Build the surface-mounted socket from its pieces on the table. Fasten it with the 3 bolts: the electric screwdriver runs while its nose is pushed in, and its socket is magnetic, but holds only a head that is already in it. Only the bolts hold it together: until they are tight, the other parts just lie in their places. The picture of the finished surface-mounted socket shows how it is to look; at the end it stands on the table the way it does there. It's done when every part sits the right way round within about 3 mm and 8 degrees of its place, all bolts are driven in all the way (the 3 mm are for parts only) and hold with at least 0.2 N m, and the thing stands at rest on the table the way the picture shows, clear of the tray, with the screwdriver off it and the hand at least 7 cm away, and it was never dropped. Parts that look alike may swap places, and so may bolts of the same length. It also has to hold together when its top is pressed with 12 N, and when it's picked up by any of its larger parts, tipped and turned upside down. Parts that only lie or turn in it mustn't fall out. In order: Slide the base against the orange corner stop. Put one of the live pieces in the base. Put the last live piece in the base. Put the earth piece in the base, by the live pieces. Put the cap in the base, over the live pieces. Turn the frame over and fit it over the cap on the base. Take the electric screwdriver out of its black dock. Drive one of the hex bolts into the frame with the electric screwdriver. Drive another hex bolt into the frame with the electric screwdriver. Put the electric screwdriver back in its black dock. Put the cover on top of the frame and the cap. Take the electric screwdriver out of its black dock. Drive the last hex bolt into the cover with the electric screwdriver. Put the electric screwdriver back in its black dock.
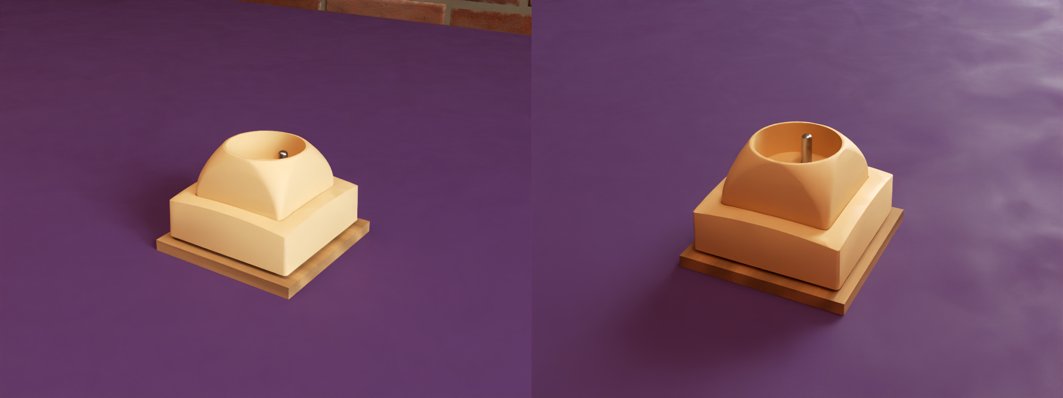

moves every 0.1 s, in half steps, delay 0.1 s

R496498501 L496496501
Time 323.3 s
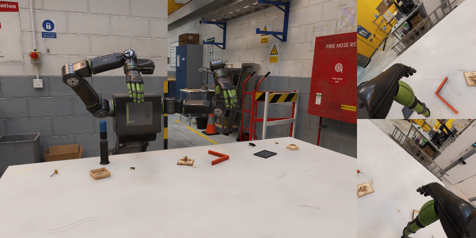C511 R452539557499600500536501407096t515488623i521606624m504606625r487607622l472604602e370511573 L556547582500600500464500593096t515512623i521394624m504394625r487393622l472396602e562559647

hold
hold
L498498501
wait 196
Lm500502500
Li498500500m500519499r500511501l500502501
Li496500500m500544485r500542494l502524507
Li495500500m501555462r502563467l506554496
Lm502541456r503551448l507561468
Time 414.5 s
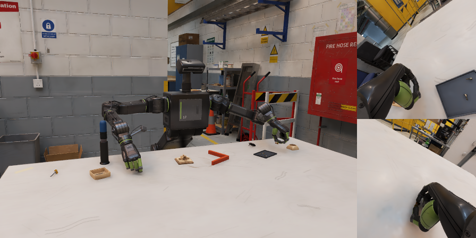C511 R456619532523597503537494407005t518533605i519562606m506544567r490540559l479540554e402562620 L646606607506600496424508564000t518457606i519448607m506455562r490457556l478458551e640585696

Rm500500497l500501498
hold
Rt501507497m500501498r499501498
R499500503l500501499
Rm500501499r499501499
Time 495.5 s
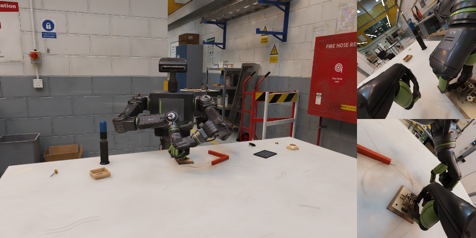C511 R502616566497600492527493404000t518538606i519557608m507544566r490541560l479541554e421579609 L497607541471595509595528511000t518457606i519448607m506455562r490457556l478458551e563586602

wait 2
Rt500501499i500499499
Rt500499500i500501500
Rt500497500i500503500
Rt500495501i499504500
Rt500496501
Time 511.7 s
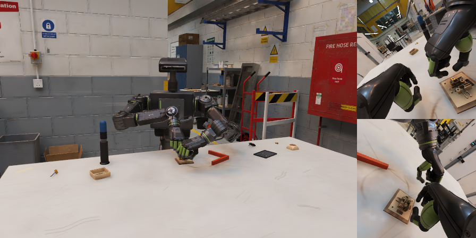C511 R502607566497600491527492404004t518532607i518562608m506543574r490540566l478539560e421574607 L511607542470595506590526535001t518465607i519441608m506456574r490460565l479460558e578590610

R498486501 L569500507506464498500t500503500i499497500
L569502507506462500500t500504500i499496500
L569500507506462500500
L569498507506464498500t500504500i500497500
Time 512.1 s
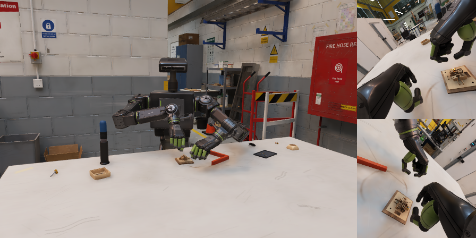C511 R502605566497600492527493404004t518532607i518562608m506543574r490540566l478539560e421573607 L527608543469595501576524560008t518469607i518437608m506456574r490460566l479461560e591592619

L569496507506464498500i500498500
L569498507506464500500t500503500i500497500
L569500507506464500500e547484540
L568498505506462498500t499503500i499497500
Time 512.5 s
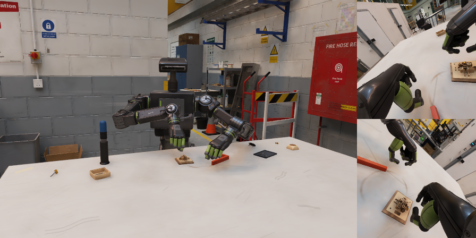C511 R502605566497600492527493404004t518532607i518562608m506543574r490540566l478539560e421573607 L542608544470595497557520580012t518472607i518433608m506456574r490460566l479461560e601590628

L568498505506462498500
L568498505506464498500i500499500
L569498507507464497500
L569498507506462500500
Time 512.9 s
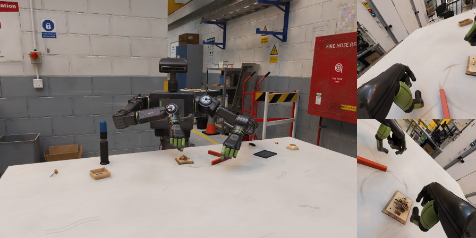C511 R502605566497600492527493404004t518532607i518562608m506543574r490540566l478539560e421573607 L557608544473596494533515593015t517474607i517432608m506456574r490460566l479461560e609586636

L569500507506462500500
L570500506506464498500
L570500506506464498500
L569500507507464497500
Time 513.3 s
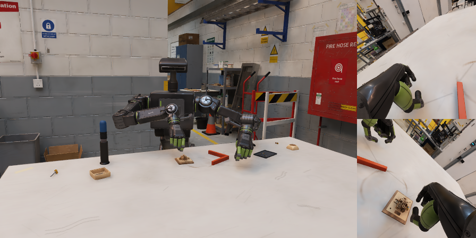C511 R502605566497600492527493404004t518532607i518562608m506543574r490540566l478539560e421573607 L573609545475596490505511599015t517474607i517432608m506456574r490460566l479461560e614582643

L568500505507464497500
L568500505506464498500
L563500504506464498500
L553500506506470498500
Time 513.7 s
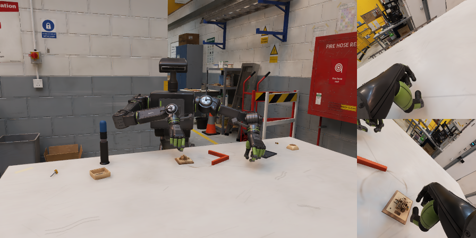C511 R502605566497600492527493404004t518532607i518562608m506543574r490540566l478539560e421573607 L588609546479597489478506597015t517474607i517432608m506456574r490460566l479461560e616578647

L537498503504478499500
L523498504502486499500
hold
L501498502
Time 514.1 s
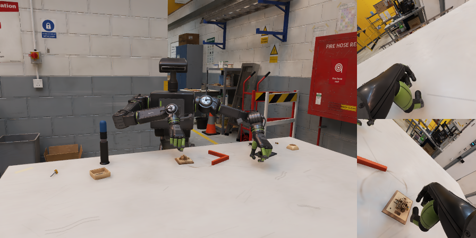C511 R502605566497600492527493404004t518532607i518562608m506543574r490540566l478539560e421573607 L594610546480597488468505594015t517474607i517432608m506456574r490460566l479461560e617577648

hold
hold
B499501502
B492503511
L499496503 B481507525
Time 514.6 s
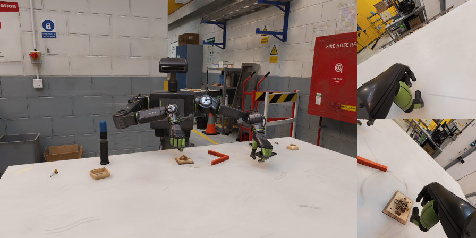C511 R503606567498600492528493404004t518532607i518562608m506543574r490540566l478539560e423573608 L596610548481597489467504594015t517474607i517432608m506456574r490460566l479461560e618577650

B469512541
B459515554
R501494508500500500500 B451517563
B447518568
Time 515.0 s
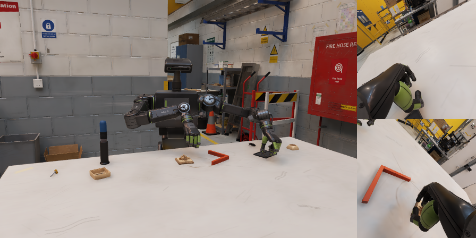C511 R529605587499600491543493410005t518532607i518562608m506543574r490540566l478539560e443573614 L624610583483597485453505588015t517474607i517432608m506456574r490460566l479461560e630577687

B447518570
B449517568
R497500497 B454516561
B461514550
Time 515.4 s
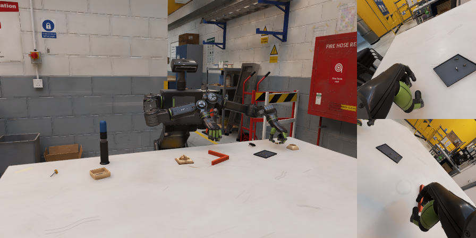C511 R557605619500600491560493420005t518532607i518562608m506543574r490540566l478539560e467573628 L651610633486597482436505577015t517474607i517432608m506456574r490460566l479461560e636578735

B472511537
B484506522
hold
hold
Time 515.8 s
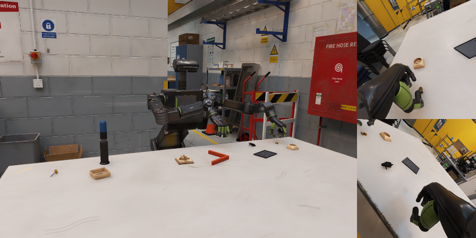C511 R566605632501600491566493425005t518532607i518562608m506543574r490540566l478539560e475573634 L658609654487597481431505572015t517474607i517432608m506456574r490460566l479461560e635578754

hold
hold
hold
hold
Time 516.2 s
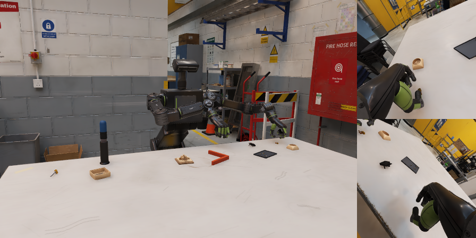C511 R566605631501600492565493425005t518532607i518562608m506543574r490540566l478539560e475573634 L658610652487597481431505572015t517474607i517432608m506456574r490460566l479461560e635577754

hold
hold
hold
hold
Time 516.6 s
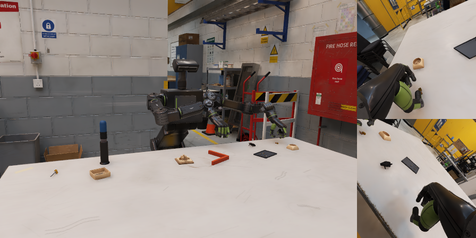C511 R566605631501600492565493425005t518532607i518562608m506543574r490540566l478539560e475573634 L658610652487597481431505572015t517474607i517432608m506456574r490460566l479461560e635578754

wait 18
L504496511
L512496521499498498500
L510496520
hold
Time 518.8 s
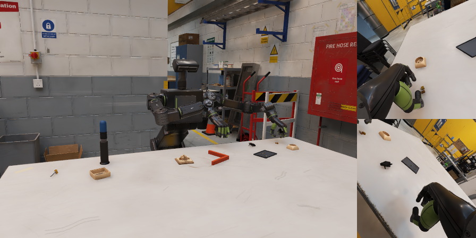C511 R566605631501600492566493425005t518532607i518562608m506543574r490540566l478539560e475573634 L660610655488597481430506571015t517474607i517432608m506456574r490460566l479461560e636575757

hold
L498498501
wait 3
L498496501
hold
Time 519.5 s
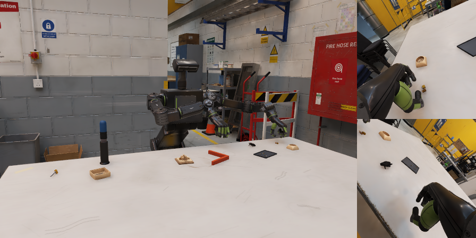C511 R566605631501600492565493425005t518532607i518562608m506543574r490540566l478539560e475573634 L660610655488597481430505571015t517474607i517432608m506456574r490460566l479461560e636575757

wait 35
L498498501
L496504500500502500500
L494512496500506500500
L493522492501510502500
L492528490501512502500
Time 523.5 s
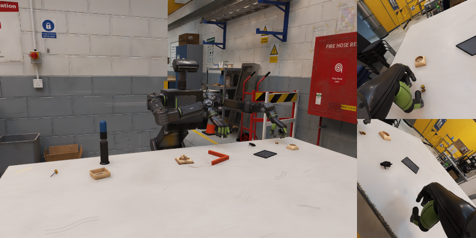C511 R566605631501600492565493425005t518532607i518562608m506543574r490540566l478539560e475573634 L659612655487597481432505573015t517474607i517432608m506456574r490460566l479461560e635577756

L491528493498510501500
L494522496499506498500
L495514498500504500500
L496508500
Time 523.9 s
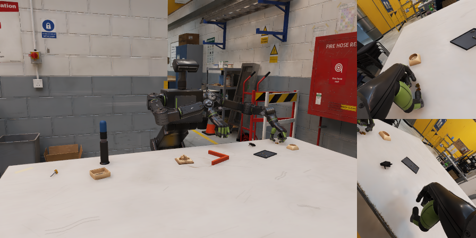C511 R566605631501600492565493425005t518532607i518562608m506543574r490540566l478539560e475573634 L658618653486597483437505578015t517474607i517432608m506456574r490460566l479461560e635579755

hold
hold
hold
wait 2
L498498501
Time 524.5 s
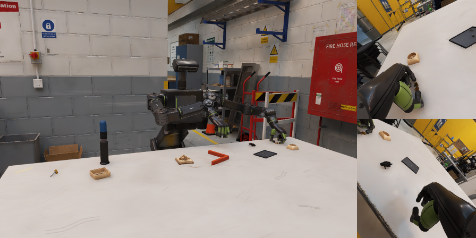C511 R566605631501600492565493425005t518532607i518562608m506543574r490540566l478539560e475573634 L658619653485597483438504578015t517474607i517432608m506456574r490460566l479461560e635579756

L498502501
hold
L499502503
L498496501
L498496501
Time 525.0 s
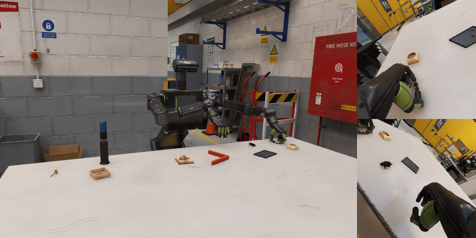C511 R566605631501600492565493425005t518532607i518562608m506543574r490540566l478539560e475573634 L658619653485597483438504578015t517474606i517432608m506456574r490460566l479461560e635579756

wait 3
Lt501500500
hold
L497494503
hold
L496498501
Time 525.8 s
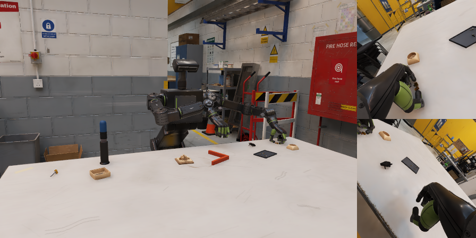C511 R566605631501600492566493425005t518532607i518562608m506543574r490540566l478539560e475573634 L658619653485597483438504578016t518475606i517432608m506456574r490460566l479461560e635579756

hold
hold
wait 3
Lt500496500i500503500
Lt500497499i500503499m500500499r500500499
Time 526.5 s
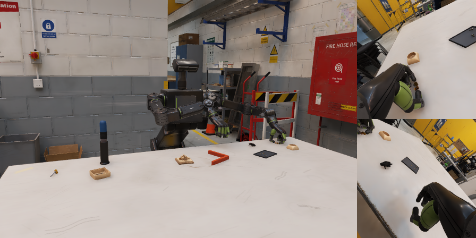C511 R566605631501600492565493425005t518532607i518562608m506543574r490540566l478539560e475573634 L658619653485597483438504578015t518474606i517432608m506456574r490460566l479461560e635579756

Lt500494498i501505498m500500497r500500497l500500498
Lt500493498i501507497
Lt500494498m500500497r500500497l501500497
Lt500495499i500505499m500500497r500500497
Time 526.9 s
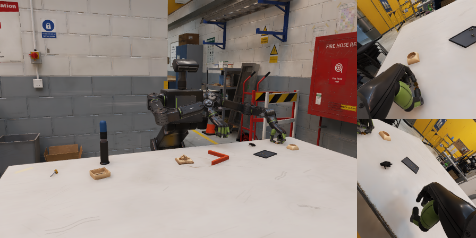C511 R566605631501600492565493425005t518532607i518562608m506543574r490540566l478539560e475573634 L658619653485597482438504578006t518468605i518438606m506456571r490460564l479461558e635579756

Lt500498500i500503500m500500497l501499498
L498500501t501497499i501504499m500500497r500500497l500500498
Lt501496499i501505498m500500497l500500498
Lt500498500i500503500m500500497r500499498l500500498
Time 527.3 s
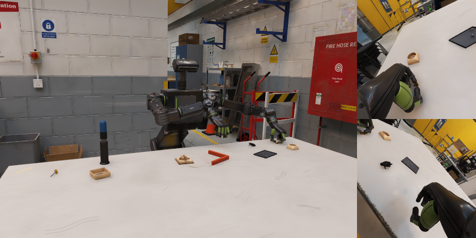C511 R566605631501600492565493425005t518532607i518562608m506543574r490540566l478539560e475573634 L658619653485597482438505578005t518467605i518438607m506456568r490460560l479460555e635579756

L498500501m500500499l500499499
Li500503499m500500501
Lr500499501l500500501
hold
L498500501m500500501r500500501
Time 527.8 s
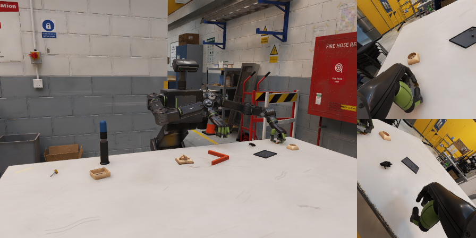C511 R566605631501600492565493425005t518532607i518562608m506543574r490540566l478539560e475573634 L658619653485597482438505578005t518467605i518439607m506456567r490459560l479460555e635579756

hold
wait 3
Le496520500
hold
Lt500497499i501504499
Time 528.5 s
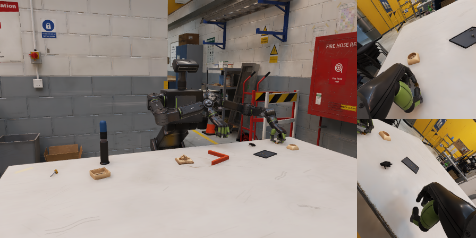C511 R566605631501600492565493425005t518532607i518562608m506543574r490540566l478539560e475574634 L658619653485597482438505578005t518467605i518439607m506456568r490459560l479460555e634581755

hold
L497498503
L497500503
L498500501
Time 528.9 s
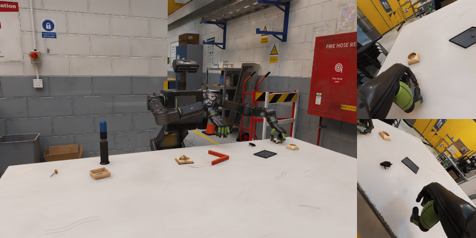C511 R566605631501600492565493425005t518532607i518562608m506543574r490540566l478539560e475573634 L658619653485597482438505578005t518467606i518439607m506456568r490459560l479460555e635581756

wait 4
L498498501
L498496501
L498494501
L496490501t500495499i501505498m500500499r500500499
L496484501499500498500i501506497r500499499l500499499
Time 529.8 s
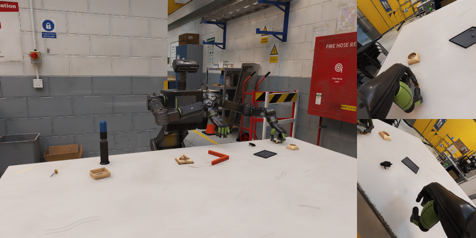C511 R566605631501600492566493425005t518532607i518562608m506543574r490540566l478539560e475573634 L658618653485597483438504578005t518467606i519439608m506456568r490459560l479460555e635581755

L498478501t500494498m500499498r500499498l500499498
L499478503502502493500t500493497i500507497m500499498r500499498
L497480503505504485500m500500497r500499498l500499498
L495484504508506480500t500494497i501506497m500500497r499499498
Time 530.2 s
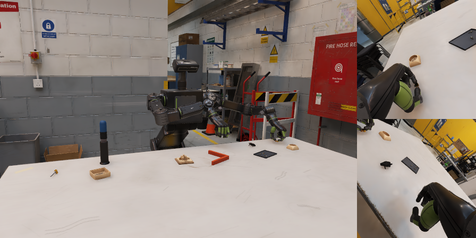C511 R566605631501600492566493425005t518532607i518562608m506543574r490540566l478539560e475573634 L658615654490598484439506579005t518467607i518440608m506455565r490458558l478459553e635580755

L494488502509510473500i501505497
L495494504510512469500t500495498i501504498l500500499
L493498505512512468500r500500499
L493496505512510468500
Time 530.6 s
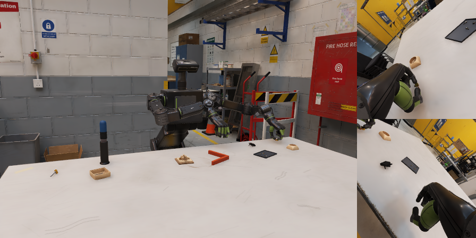C511 R566605631501600492565493425005t518532607i518562608m506543574r490540566l478539560e475573634 L658613655511599492448513584005t518467607i518440608m506455563r489457556l478458551e635579755

L493496503512512468500m500500501l501500500
L493496505511512466500t500496498r500500501l501500501
L493498505511512466500i500503498
L494498507512512468500m500500501
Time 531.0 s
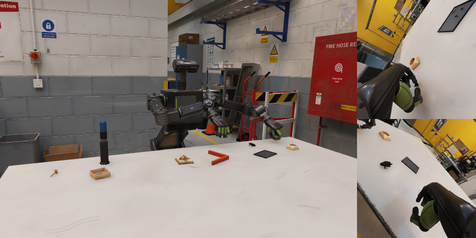C511 R566605631501600492565493425005t518532607i518562608m506543574r490540566l478539560e475573634 L658613656534594498459517590005t518467607i518440608m506455564r490457557l478458552e635580754

L494500507512512468500
L496498506512510468500t500495497i501504498
L495500504512510468500t500494497
L495498504511512466500i501505498m500500499r500500499l500500499
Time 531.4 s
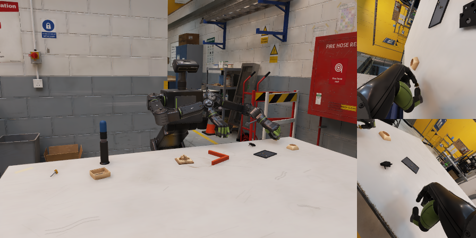C511 R566605631501600492565493425005t518532607i518562608m506543574r490540566l478539560e475573634 L658613657556583502471517594005t518467607i518439607m506455564r490457557l478458552e635581754

L493500505511512466500
L494500507512512468500
L494502507512512468500m500500499
L496500508511510466500
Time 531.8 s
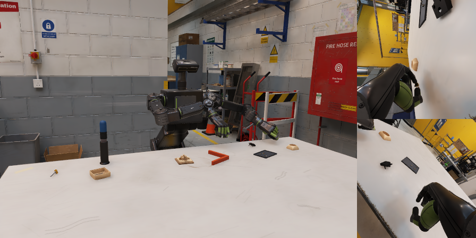C511 R566605631501600492565493425005t518532607i518562608m506543574r490540566l478539560e475573634 L658613658575567503484515598005t518467607i518439608m506455563r490457556l478458551e634582755

L496502506512510468500
L496502506512512468500r500499499
L496500508512512468500i501504498
L496500508510512469500
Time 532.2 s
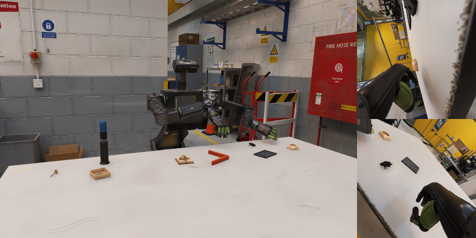C511 R566605631501600492565493425005t518532607i518562608m506543574r490540566l478539560e475573634 L658613659588547501495509599005t518467607i518439608m506455563r490457556l478458551e634583756

L498502507510510469500
L498506507509510471500
L498508505507508478500
L497510503506504487500i500505498
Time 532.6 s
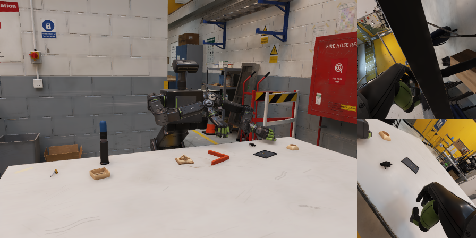C511 R566605631501600492566493425005t518532607i518562608m506543574r490540566l478539560e475573634 L658614660596528496503502600005t517467607i518439608m506455563r490457556l478458551e634583757

L498508501
L498506501499500498500
L498502501t501495498
hold
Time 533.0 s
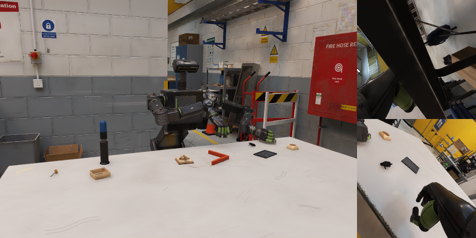C511 R566605631501600492565493425005t518532607i518562608m506543574r490540566l478539560e475573634 L658615660597525496504502600004t518467606i518439608m506455563r490457556l478458551e633585757

Lt501496498i501504498
Lt500496498m500500501r500501501
Ll501500501
L498500501m500500502
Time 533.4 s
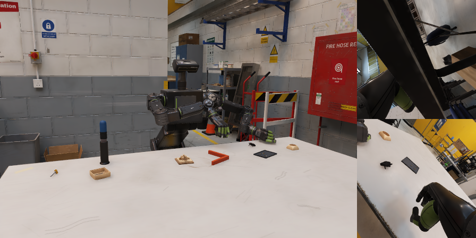C511 R566605631501600492565493425005t518532607i518562608m506543574r490540566l478539560e475573634 L658615660597526496504502600004t518467607i518439608m506455564r490457557l478458551e633585757

Lr500500501
L496502501l500501501
L496502500r500500501
L498502501t500497498
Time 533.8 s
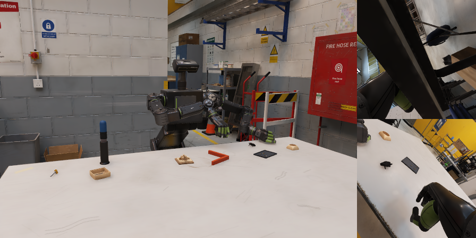C511 R566605631501600492565493425005t518532607i518562608m506543574r490540566l478539560e475573634 L658616660597526496504502600005t518467607i518439608m506455565r490458558l478459552e633585757

L498502501
L498502501
L498502501
L498496501
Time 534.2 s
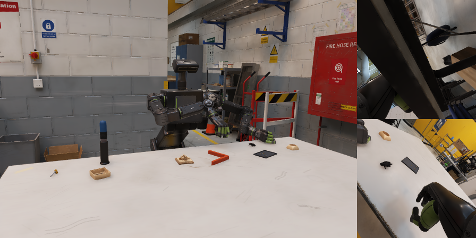C511 R566605631501600492565493425005t518532607i518562608m506543574r490540566l478539560e475573634 L658617660597525496504502600005t517467606i518439608m506455565r490458558l478459553e633586757

hold
hold
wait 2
Lt501496498
Lt500497499i500502499
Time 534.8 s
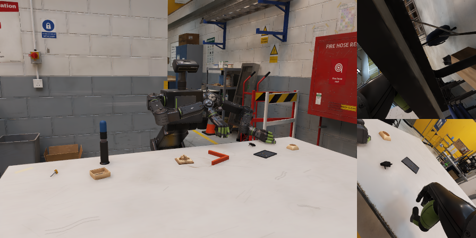C511 R566605631501600492566493425005t518532607i518562608m506543574r490540566l478539560e475573634 L658617660597526496504502600005t517467606i518439608m506455565r490458558l478459553e633585757

Lt500499500i500501500
Lt500502500i500498500
Lt500504500i500496500
Lt499508501i499491500m500500501r500501501l500500501
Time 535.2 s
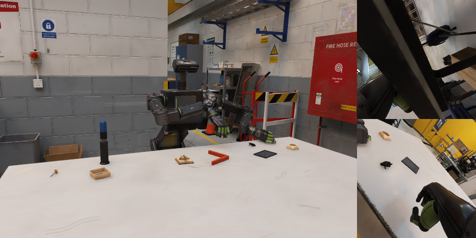C511 R566605631501600492566493425005t518532607i518562608m506543574r490540566l478539560e475573634 L658617660597526496504502600006t517468606i518439608m506455565r490458558l478459553e633585757

Lt500508501i499493500m500501505r500500502l500501504
Lt500505500m500500506r500500502
Lm500500506r500503504l500500503
L496496501m500500504r500503504l501500502
